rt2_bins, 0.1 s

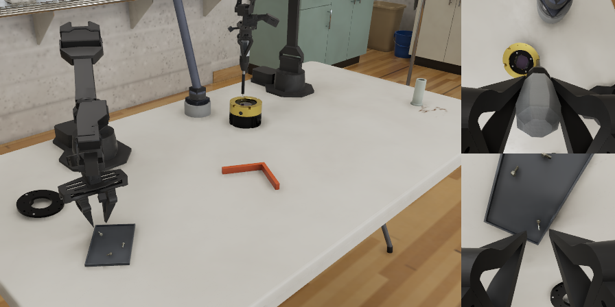R 420 -676 42, -1 0 -100, -16 -99 0, 30. L 140 98 238, 0 -2 -100, -72 69 -1, 33. Camera 1310 -1138 703, -63 63 -45, 70 71 2

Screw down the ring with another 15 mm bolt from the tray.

0 128 128 128 128 128 128 141 128 128 127 128 128 128 144
